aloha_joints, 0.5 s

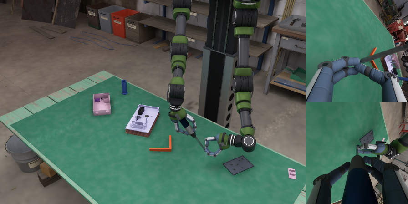R joints -37 53 33 -3 -72 -93, 600 264 235, -25 56 -79, -63 52 58, 26, tips 0 -22 144, 12 22 146, -12 21 146. L joints 40 24 39 77 -107 33, 557 343 112, 52 -60 -60, -12 -76 64, 0, tips 0 3 129, 12 -3 131, -12 -2 130. Torso joints 735. Base. Camera 1633 965 1231, -61 -57 -55, -68 73 -1
[0.702, 0.422, 0.685, 1.349, -1.875, 0.568, 0.00, 0.000, 0.003, 0.129, 0.012, -0.003, 0.131, -0.012, -0.002, 0.130, -0.640, 0.917, 0.572, -0.052, -1.262, -1.627, 0.20, 0.000, -0.022, 0.144, 0.012, 0.022, 0.146, -0.012, 0.021, 0.146, 0.735, 0.000, 0.000, 0.000]

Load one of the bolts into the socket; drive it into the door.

[0.669, 0.329, 0.953, 1.231, -1.835, 0.671, 0.00, 0.000, 0.003, 0.128, 0.012, -0.002, 0.130, -0.012, -0.001, 0.130, -0.640, 0.917, 0.573, -0.052, -1.264, -1.627, 0.09, 0.000, -0.003, 0.136, 0.012, 0.006, 0.141, -0.012, 0.006, 0.141, 0.735, 0.000, 0.000, 0.000]
